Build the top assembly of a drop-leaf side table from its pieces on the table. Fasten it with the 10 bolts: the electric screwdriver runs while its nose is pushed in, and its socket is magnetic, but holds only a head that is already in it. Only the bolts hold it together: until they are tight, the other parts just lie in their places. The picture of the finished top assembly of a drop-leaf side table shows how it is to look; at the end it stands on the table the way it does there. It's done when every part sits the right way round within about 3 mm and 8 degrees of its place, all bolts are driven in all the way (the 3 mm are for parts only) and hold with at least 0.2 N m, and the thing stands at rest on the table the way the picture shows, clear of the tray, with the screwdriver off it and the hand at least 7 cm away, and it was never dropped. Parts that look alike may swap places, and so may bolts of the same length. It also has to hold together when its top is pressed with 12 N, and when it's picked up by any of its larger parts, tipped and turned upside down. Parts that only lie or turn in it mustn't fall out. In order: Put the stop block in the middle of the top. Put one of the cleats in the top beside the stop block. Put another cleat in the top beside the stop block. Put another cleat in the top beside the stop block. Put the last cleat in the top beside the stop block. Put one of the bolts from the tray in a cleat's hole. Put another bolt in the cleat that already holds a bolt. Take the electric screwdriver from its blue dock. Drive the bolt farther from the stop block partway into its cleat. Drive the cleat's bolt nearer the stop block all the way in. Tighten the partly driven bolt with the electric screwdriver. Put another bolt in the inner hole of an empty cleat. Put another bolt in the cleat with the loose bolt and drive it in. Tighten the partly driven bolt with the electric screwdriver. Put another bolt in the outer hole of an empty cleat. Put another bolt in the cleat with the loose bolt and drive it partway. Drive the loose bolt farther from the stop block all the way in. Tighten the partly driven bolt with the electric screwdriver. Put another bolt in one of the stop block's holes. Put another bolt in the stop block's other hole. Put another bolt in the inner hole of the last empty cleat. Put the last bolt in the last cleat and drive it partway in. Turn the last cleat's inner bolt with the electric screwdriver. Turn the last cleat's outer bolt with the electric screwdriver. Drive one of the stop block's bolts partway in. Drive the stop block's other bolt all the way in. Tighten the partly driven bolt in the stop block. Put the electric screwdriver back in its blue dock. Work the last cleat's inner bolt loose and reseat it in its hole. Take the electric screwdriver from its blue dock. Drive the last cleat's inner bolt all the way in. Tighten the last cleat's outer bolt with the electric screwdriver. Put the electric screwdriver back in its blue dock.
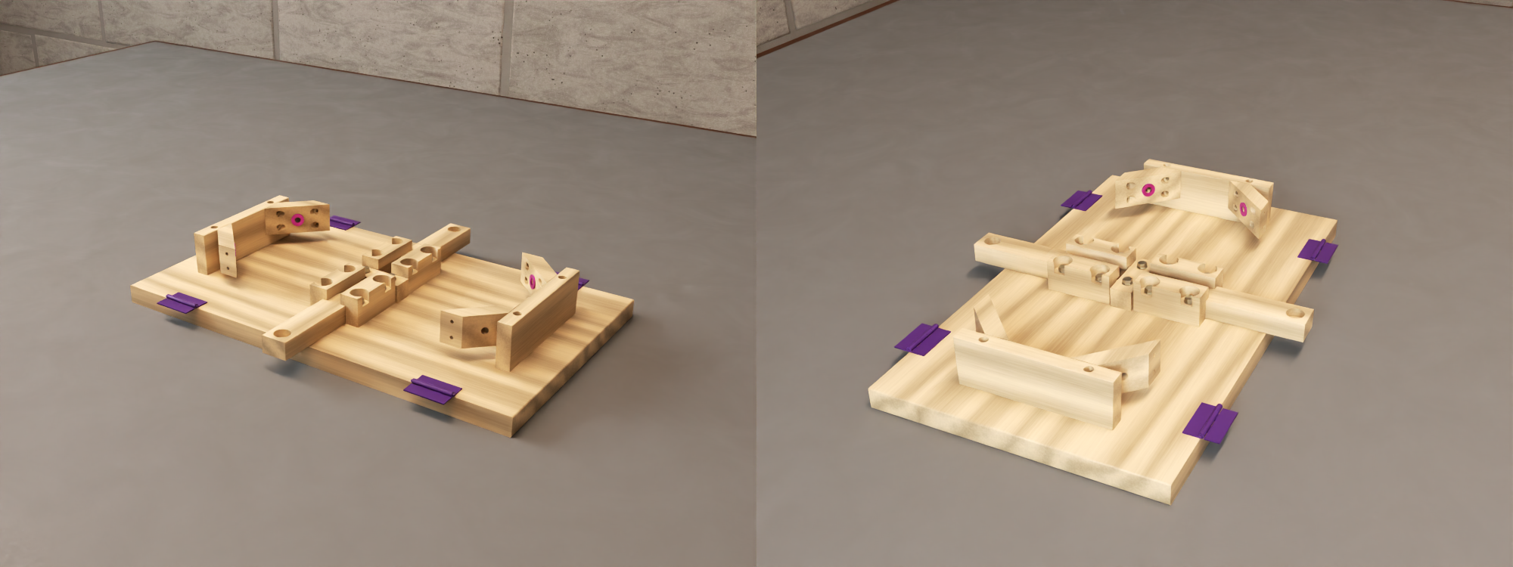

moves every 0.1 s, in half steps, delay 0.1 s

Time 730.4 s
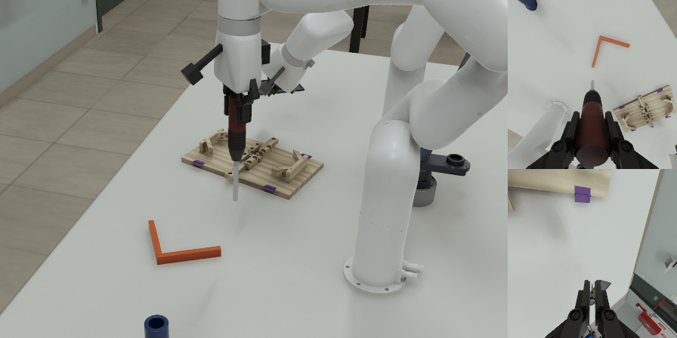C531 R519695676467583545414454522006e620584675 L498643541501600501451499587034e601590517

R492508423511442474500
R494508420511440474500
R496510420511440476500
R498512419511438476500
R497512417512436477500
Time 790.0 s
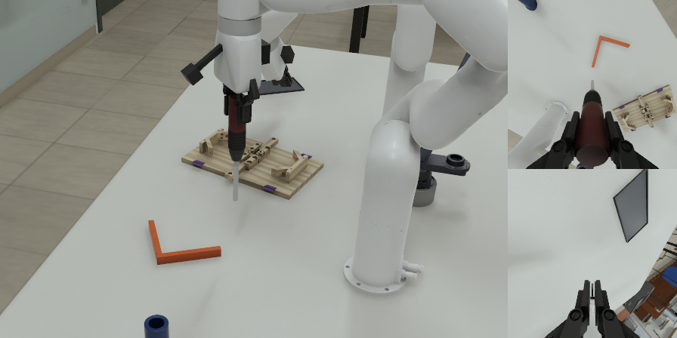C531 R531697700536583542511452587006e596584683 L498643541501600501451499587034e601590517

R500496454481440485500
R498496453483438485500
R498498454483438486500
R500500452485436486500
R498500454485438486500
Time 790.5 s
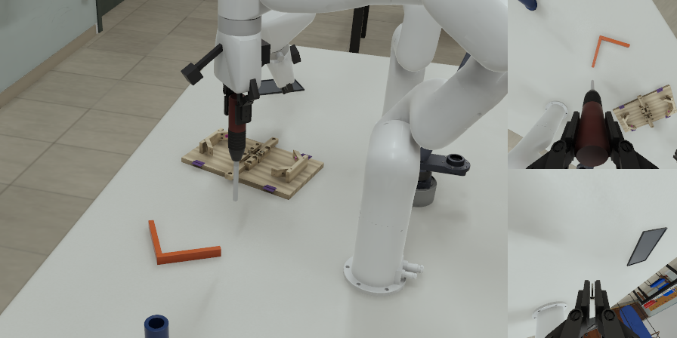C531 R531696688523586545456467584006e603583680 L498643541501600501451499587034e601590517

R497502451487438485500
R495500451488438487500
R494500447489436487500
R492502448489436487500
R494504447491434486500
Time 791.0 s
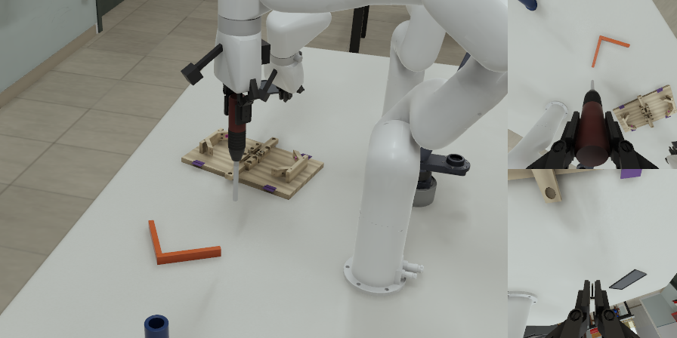C531 R529696675508589545414483548006e608583679 L498643541501600501451499587034e601590517

R492504448492434488500
R491504446494436489500
R489506445497434490500
R491508446497434490500
R491510444498434492500
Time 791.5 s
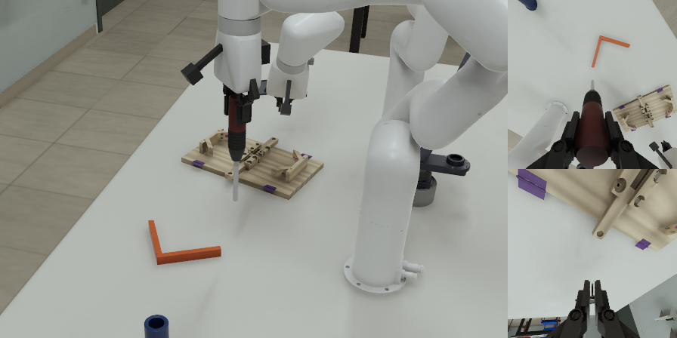C531 R527698660491591541401495491006e610583679 L498643541501600501451499587034e601590517

R487508445500436494500
R486510442501434496500
R485512440501434497500
R487510439504436499500
R486508443504440501500
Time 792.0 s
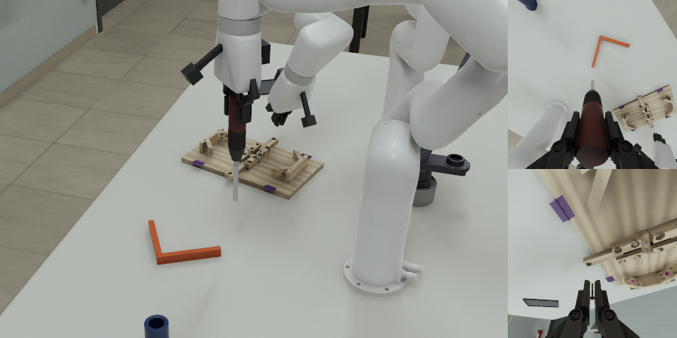C531 R524700645473591532422499437006e607583678 L498643541501600501451499587034e601590517

R486508450504448501500
R488510462503458503500
R490514474503472503500
R496522489501486502500
R499526496500494500500
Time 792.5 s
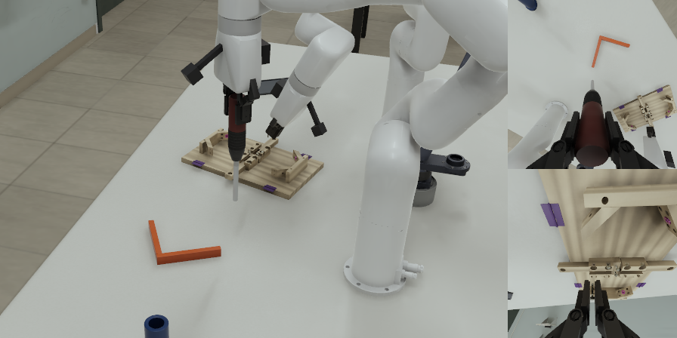C531 R521704636462589524447501415006e602584677 L498643541501600501451499587034e601590517

R500528500500498500500
R500520500
R500510500
hold
R500502500
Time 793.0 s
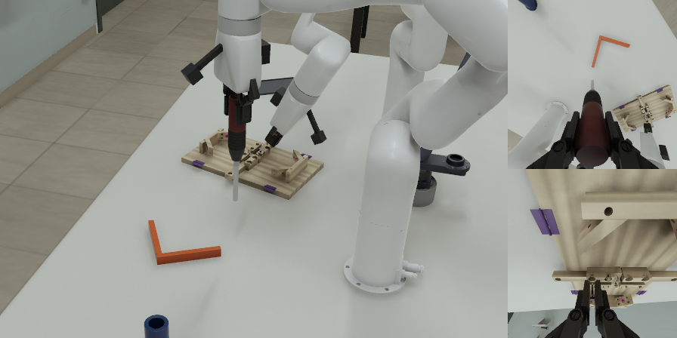C531 R521708636462589524447501415006e598584676 L498643541501600501451499587034e601590517

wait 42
R500502500
R500504500
R500508500
R500510500
R501510502
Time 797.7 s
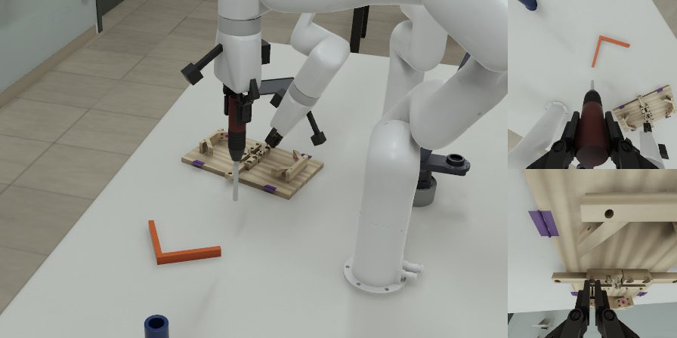C531 R521710636462589524447501415006e597585676 L498643541501600501451499587034e601590517

R499510503
R499510503
R499510503
R499506498
R500506500
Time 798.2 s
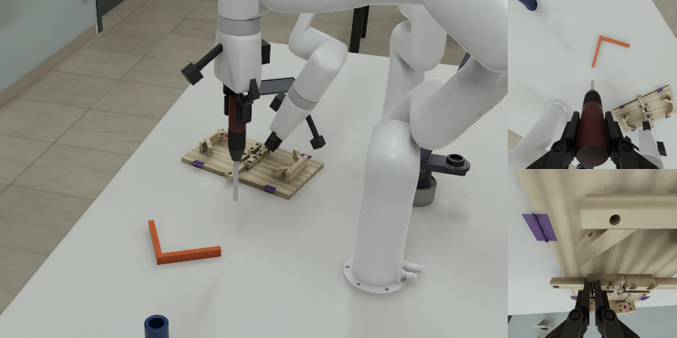C531 R521712637462589524447501415006e594585675 L498643541501600501451499587034e601590517

R500508500
R500500500
hold
hold
hold
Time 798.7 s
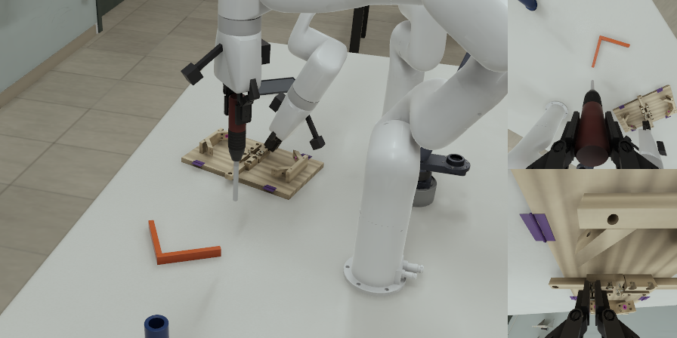C531 R521712637462589524447501415006e594585675 L498643541501600501451499587034e601590517

hold
hold
hold
hold
hold
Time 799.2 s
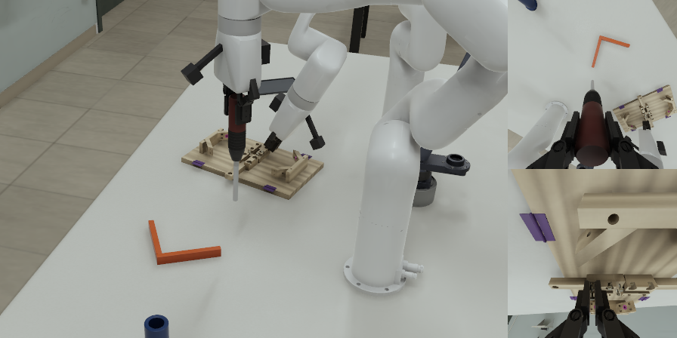C531 R521712637462589524447501415006e594585675 L498643541501600501451499587034e601590517

hold
hold
hold
R502500499
R502500499497500497500
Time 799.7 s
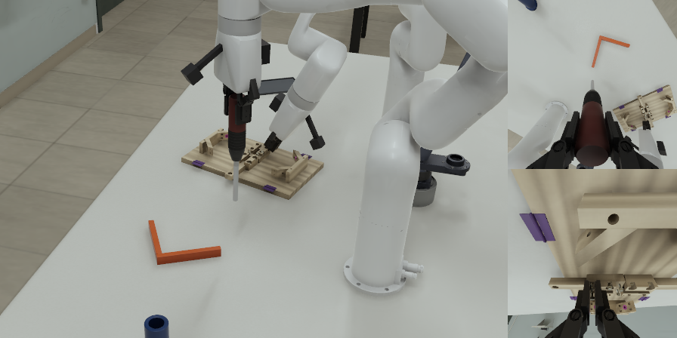C531 R521712637462589524447501415006e594585675 L498643541501600501451499587034e601590517

R502502499492500496500
hold
R500502500497500499500
R499502498
R500504500
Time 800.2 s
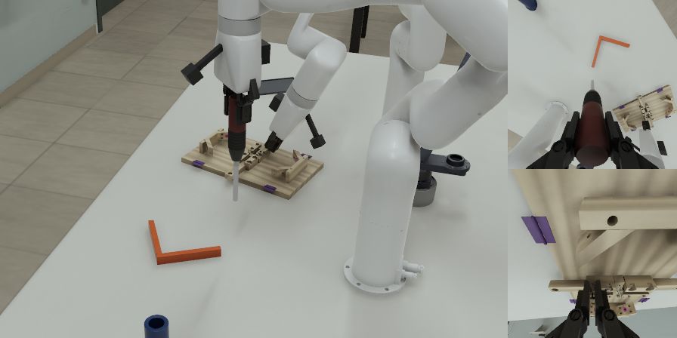C531 R521712636464591521447499415006e594585676 L498643541501600501451499587034e601590517

R500504500503500501500
R497504499503500503500
R499502498505500503500
R500500500505500503500
hold
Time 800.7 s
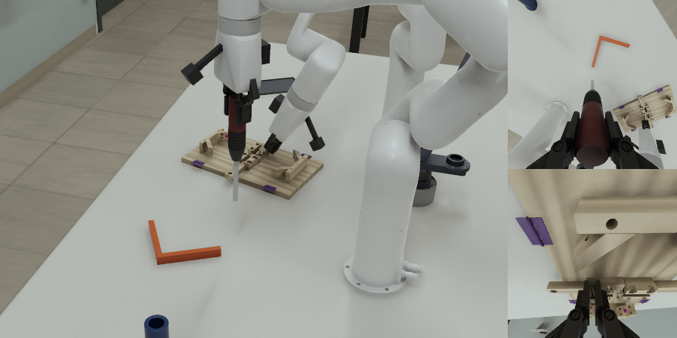C531 R521713636463590524447501415006e593585675 L498643541501600501451499587034e601590517

hold
hold
hold
hold
hold
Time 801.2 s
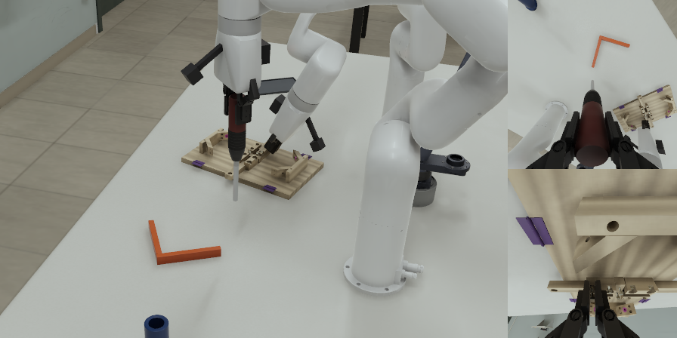C531 R521713636462589524447501415006e593585675 L498643541501600501451499587034e601590517

hold
hold
hold
hold
hold
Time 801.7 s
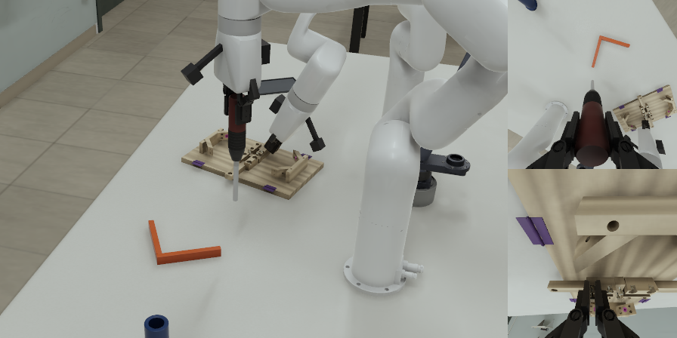C531 R521713636462589524447501415006e593585675 L498643541501600501451499587034e601590517

hold
hold
hold
hold
hold
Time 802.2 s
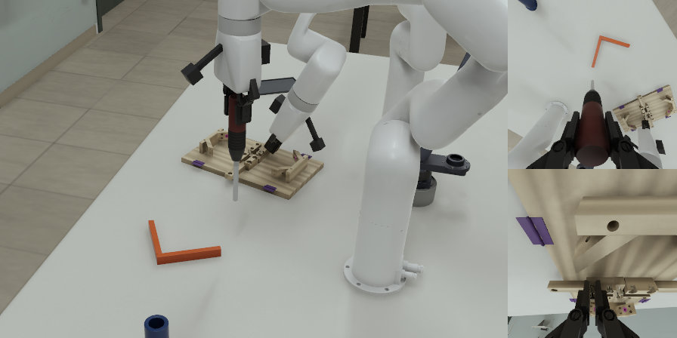C531 R521713636462589524447501415006e593585675 L498643541501600501451499587034e601590517

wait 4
R500500500500500500515
R500500500500500500505
hold
hold
hold
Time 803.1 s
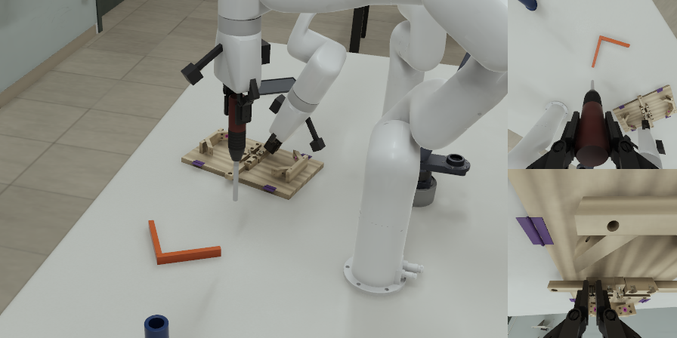C531 R521713636462589524447501415011e593585675 L498643541501600501451499587034e601590517

hold
hold
hold
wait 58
R500494500 L501496504
R500486500 L502494514
